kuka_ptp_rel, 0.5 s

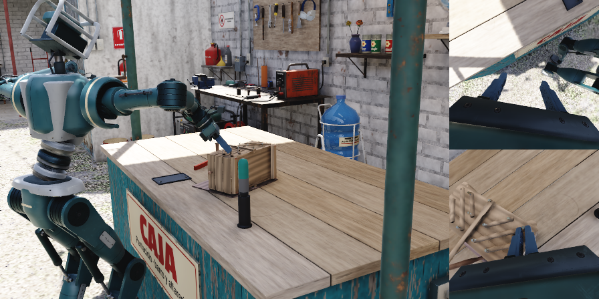R joints 42 102 -56 131 -132 76 97, 357 -502 183, 36 -51 -78, -81 -58 0, 6. L joints 104 82 -88 114 -70 87 -36, 391 324 273, 11 -32 -94, -94 -34 0, 69. Torso joints 367. Base. Camera -1024 -1475 599, 79 56 -24, 57 -82 -3

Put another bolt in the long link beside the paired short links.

R: PTP_REL {A1 -0.59, A2 -0.42, A3 -0.73, A4 -0.60, A5 -1.07, A6 -0.79, A7 0.48}
R: GRIP(0.0)
